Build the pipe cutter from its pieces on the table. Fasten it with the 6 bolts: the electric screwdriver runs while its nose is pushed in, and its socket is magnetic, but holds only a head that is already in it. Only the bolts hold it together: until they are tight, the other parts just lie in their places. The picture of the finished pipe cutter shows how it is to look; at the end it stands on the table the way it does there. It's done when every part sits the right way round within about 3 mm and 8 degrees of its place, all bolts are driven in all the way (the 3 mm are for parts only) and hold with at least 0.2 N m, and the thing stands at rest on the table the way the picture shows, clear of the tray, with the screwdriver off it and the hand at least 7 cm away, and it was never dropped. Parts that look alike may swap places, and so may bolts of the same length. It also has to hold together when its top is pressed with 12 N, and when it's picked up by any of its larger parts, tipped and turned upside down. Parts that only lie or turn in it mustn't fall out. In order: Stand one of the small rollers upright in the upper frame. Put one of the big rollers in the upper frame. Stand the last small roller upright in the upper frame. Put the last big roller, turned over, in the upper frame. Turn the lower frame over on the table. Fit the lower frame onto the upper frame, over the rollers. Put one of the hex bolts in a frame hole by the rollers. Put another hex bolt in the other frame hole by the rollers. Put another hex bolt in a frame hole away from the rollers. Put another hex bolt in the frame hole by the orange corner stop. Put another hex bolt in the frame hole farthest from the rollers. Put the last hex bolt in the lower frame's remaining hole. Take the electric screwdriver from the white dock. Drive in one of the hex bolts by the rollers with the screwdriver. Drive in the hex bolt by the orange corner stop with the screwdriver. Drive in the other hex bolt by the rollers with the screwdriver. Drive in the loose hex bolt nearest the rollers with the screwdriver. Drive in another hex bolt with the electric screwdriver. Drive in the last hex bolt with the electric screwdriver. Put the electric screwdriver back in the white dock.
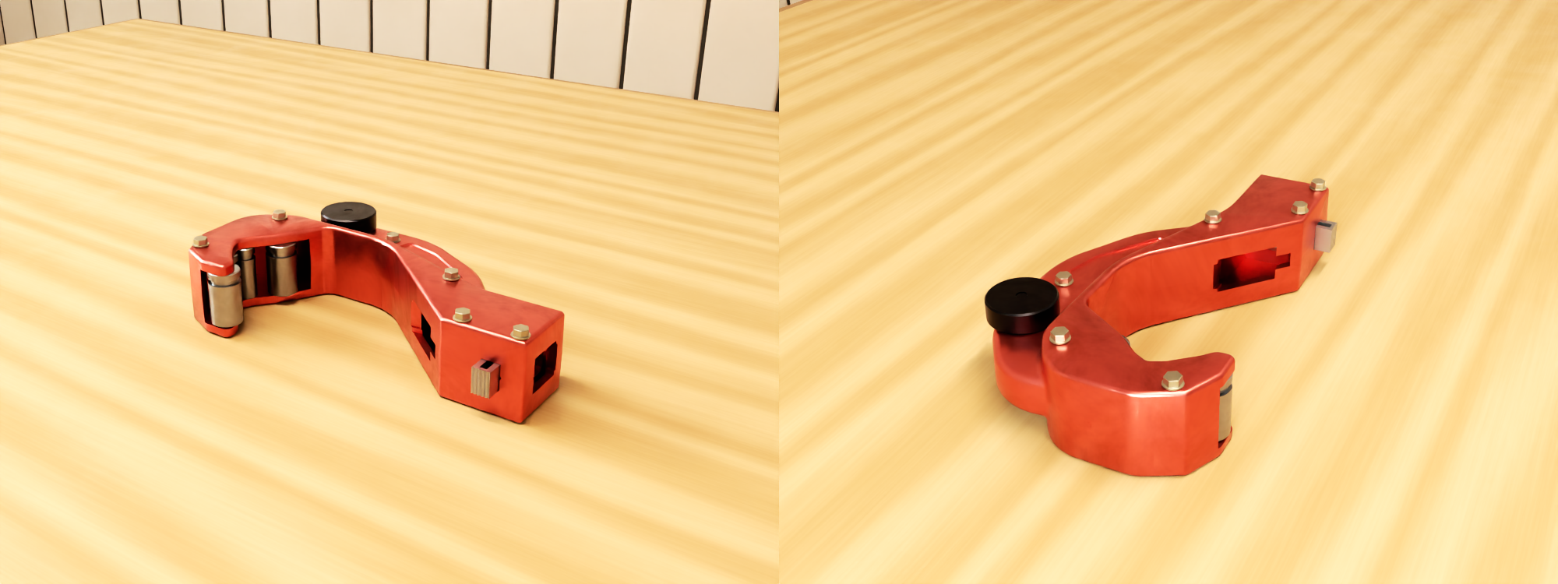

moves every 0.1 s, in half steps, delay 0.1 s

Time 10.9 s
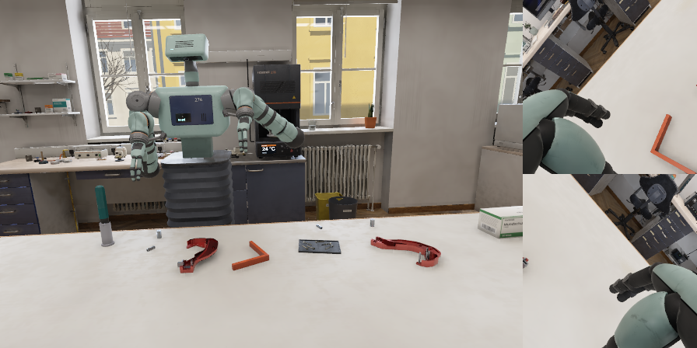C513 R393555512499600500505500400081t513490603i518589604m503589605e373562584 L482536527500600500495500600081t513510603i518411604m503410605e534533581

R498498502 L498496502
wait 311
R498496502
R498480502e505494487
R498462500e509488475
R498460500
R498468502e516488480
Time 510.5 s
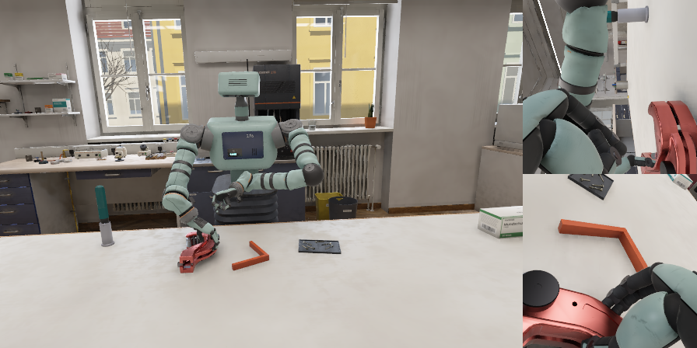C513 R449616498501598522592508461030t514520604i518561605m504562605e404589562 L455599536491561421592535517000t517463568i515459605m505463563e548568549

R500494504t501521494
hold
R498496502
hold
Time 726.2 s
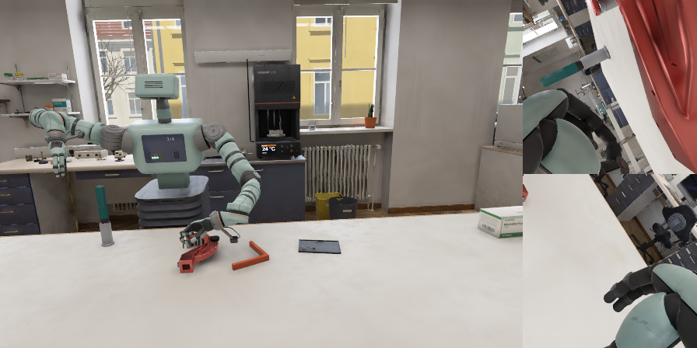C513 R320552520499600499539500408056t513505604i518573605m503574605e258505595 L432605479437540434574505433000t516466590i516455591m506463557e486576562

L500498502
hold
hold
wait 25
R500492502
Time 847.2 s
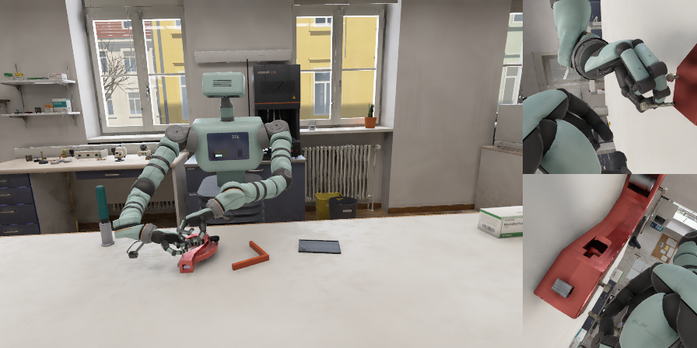C513 R434610472569537437567501574000t515534590i516545591m505537557e378578552 L440598466477568431597518486007t515475591i515446592m505464562e517571549

R496498498
R494500499
R494500499
R498500500
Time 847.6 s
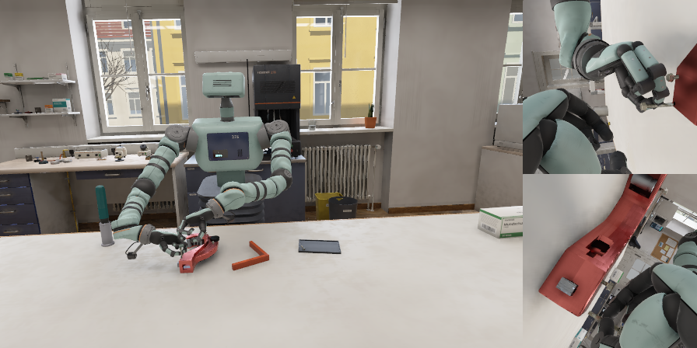C513 R433611472569537437567501574000t515534590i516545591m505537557e378577551 L440598466477568431597518486007t515475591i515446592m505464562e517571549

hold
hold
R500498504
hold
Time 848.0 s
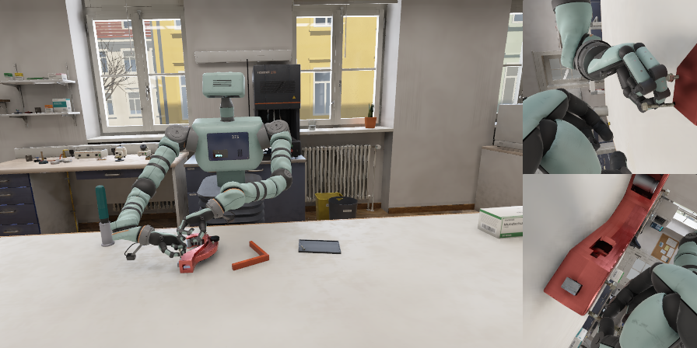C513 R432611471569537437567501574000t515534590i516545591m505537557e378577551 L440598466477568431597518486007t515475591i515446592m505464562e517571549

hold
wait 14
R502498502
R500498502
R500498504
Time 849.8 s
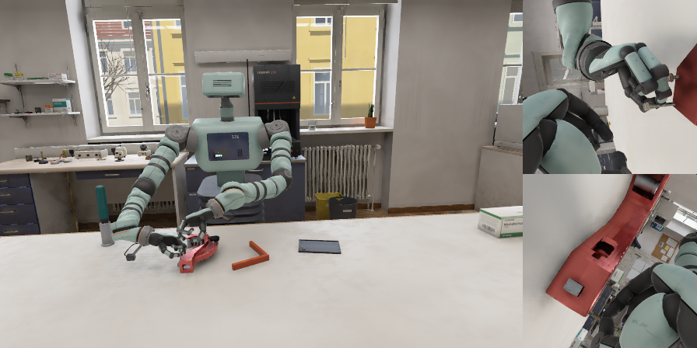C513 R432612471569537437567501574000t515534590i516545591m505537557e379577551 L440598466477568431597518486007t515475591i515446592m505464562e517571549

R501500506
R502500504
hold
hold
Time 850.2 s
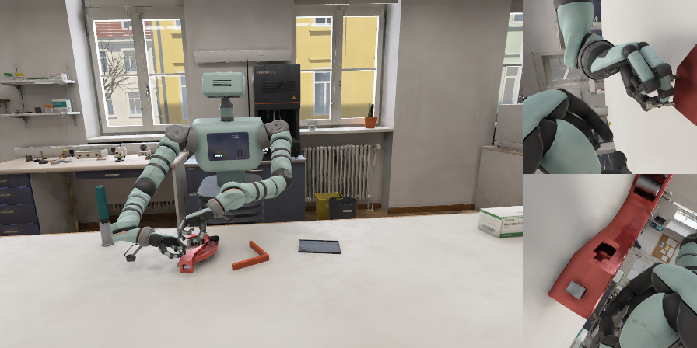C513 R432612471569537437567501574000t515534590i516545591m505537557e379577551 L440598466477568431597518486007t515475591i515446592m505464562e517571549

hold
hold
hold
hold
hold
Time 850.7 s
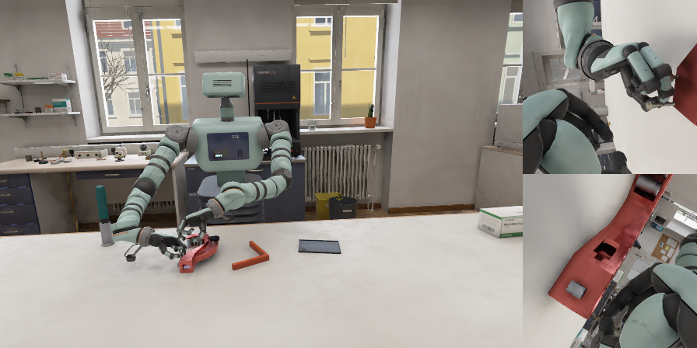C513 R432613471569537437567501574000t515534590i516545591m505537557e379577551 L440598466477568431597518486007t515475591i515446592m505464562e517571549

hold
hold
hold
hold
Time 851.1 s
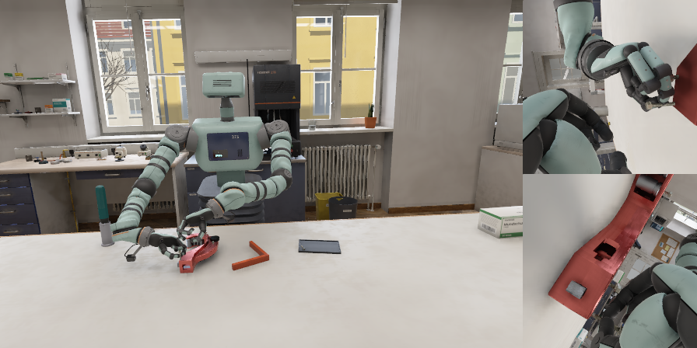C513 R432613471569537437567501574000t515534590i516545591m505537557e379577551 L440598466477568431597518486007t515475591i515446592m505464562e517571549

hold
hold
hold
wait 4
R503496506
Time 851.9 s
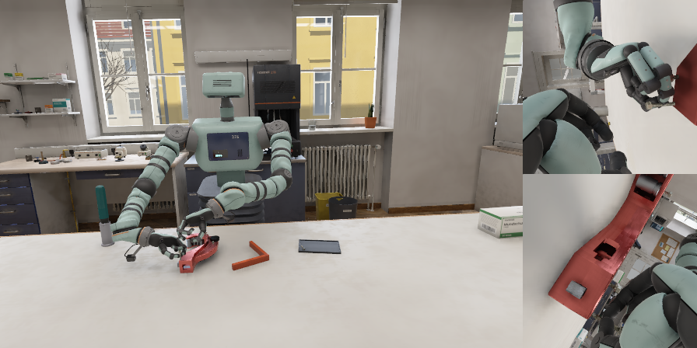C513 R432613471569537437567501574000t515534590i516545591m505537557e379577551 L440598466477568431597518486007t515475591i515446592m505464562e517571549

hold
hold
hold
Rt500501499
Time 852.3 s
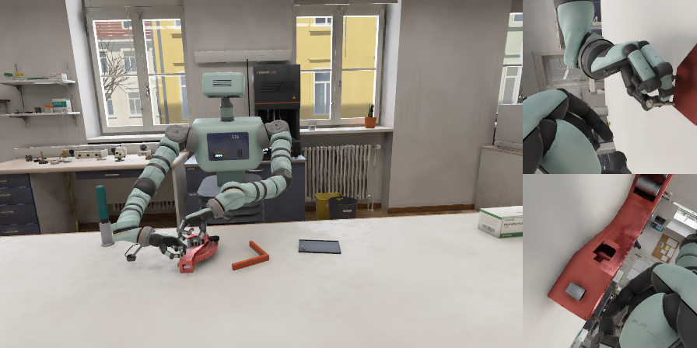C513 R432613472568537437567501574000t515534590i516545591m505537557e379578551 L440598466477568431597518486007t515475591i515446592m505464562e517571549

Rt500501500i500499500
Rt500499500i500501500
R502500502t500498500i500502500
R502502502
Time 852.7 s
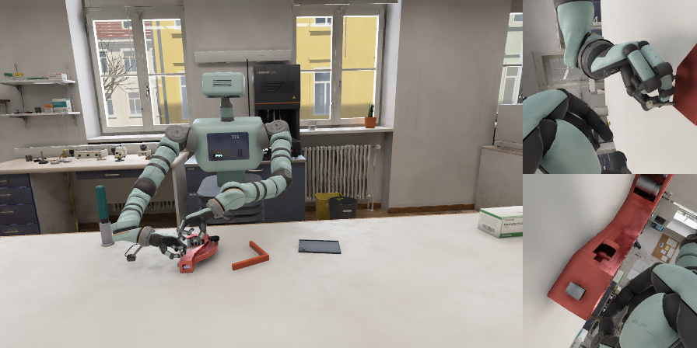C513 R432613472569537437567501574000t515533590i516546591m505537557e379578551 L440598466477568431597518486007t515475591i515446592m505464562e517571549

R500502502m500500502
R500502504t500497500i499503500m500499503
Rt500494500i499506500m500499503
Ri499507500m500499503
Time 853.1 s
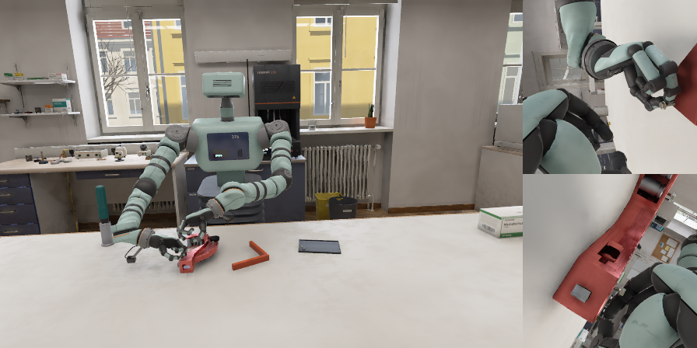C513 R432614472569537437567501574000t515531590i515549591m505537559e380578551 L440598466477568431597518486007t515475591i515446592m505464562e517571549

Ri500504500m500500502
Ri500501500m500500502
hold
hold
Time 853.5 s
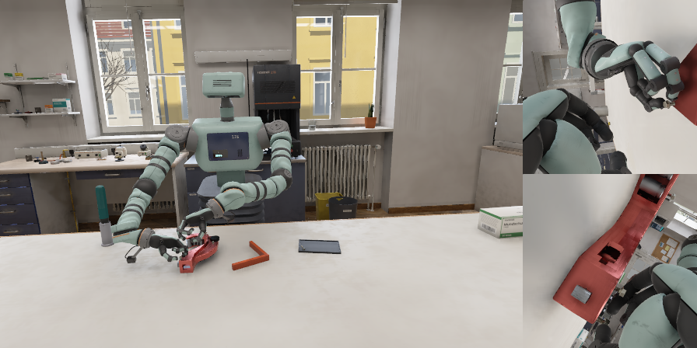C513 R432614472569537437567501574006t515526590i515554591m505536561e379578551 L440598466477568431597518486007t515475591i515446592m505464562e517571549

hold
R500494504
R495492509
R487486513
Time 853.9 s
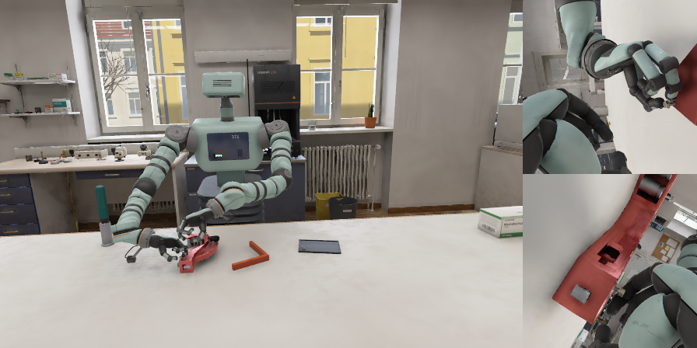C513 R432614472569537437567501574006t515526590i515553591m505536562e379578551 L440598466477568431597518486007t515475591i515446592m505464562e517571549

R484472518
R486460518
R489462513
R493474509
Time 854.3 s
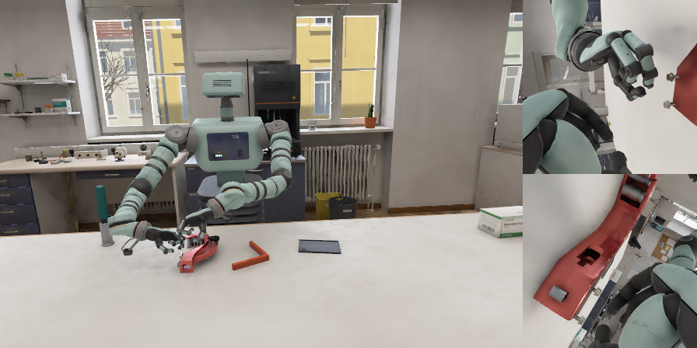C513 R429608475568537437567502574006t515526590i515553591m505536562e373579554 L440598466477568431597518486007t515475591i515446592m505464562e517571549

R498484504
R502492504
hold
hold
hold
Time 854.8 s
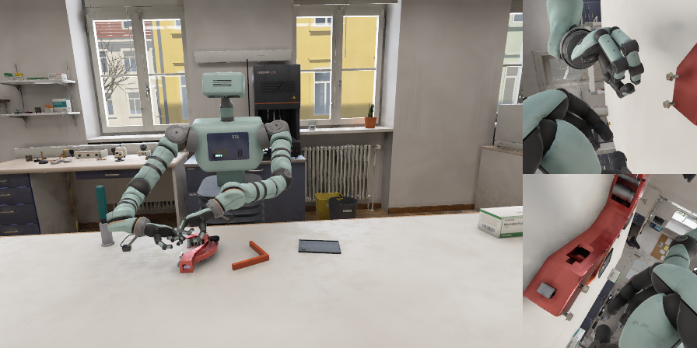C513 R428606475568537437567502574006t515526590i515553591m505536562e371578555 L440598466477568431597518486007t515475591i515446592m505464562e517571549

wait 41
R502494502
R502478502
R502462502
R502460502
R502468502
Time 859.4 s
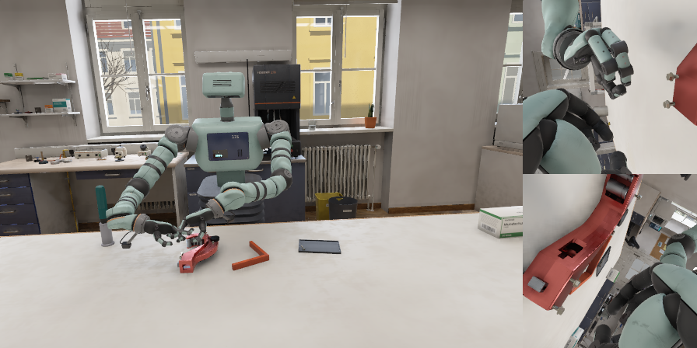C513 R428602475568537437567501574006t515526590i515553591m505536562e370578555 L440598466477568431597518486007t515475591i515446592m505464562e517571549

R502480502
hold
hold
hold
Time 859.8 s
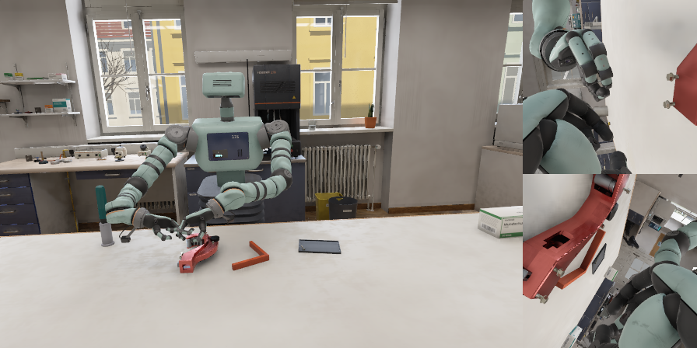C513 R428598475568537437567502574006t515526590i515553591m505536562e369576555 L440598466477568431597518486007t515475591i515446592m505464562e517571549

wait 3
B500502500
B500508500
B500517500
B500528500
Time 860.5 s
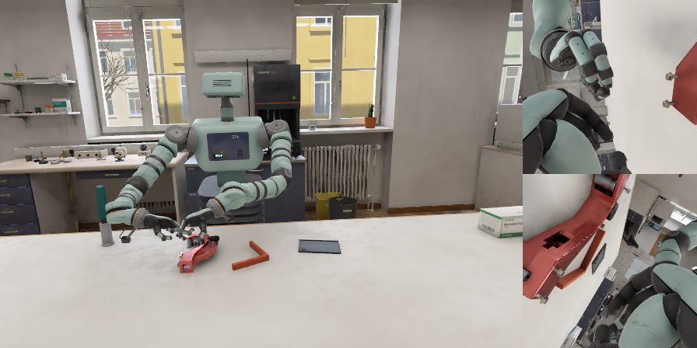C513 R429598475569537437567501574006t515526590i515553591m505536562e370576555 L440598466477568431597518486007t515475591i515446592m505464562e519571549

B500537500
B500545500
B500553500
B500559500
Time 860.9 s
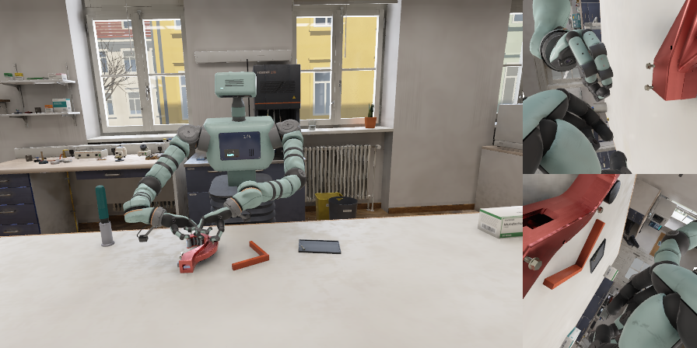C513 R445598476569537437567502574006t515526590i515553591m505536562e386576556 L457598467477568431597518486007t515475591i515446592m505464562e534572550

B500563501
B501565501
B501567500
B500567500
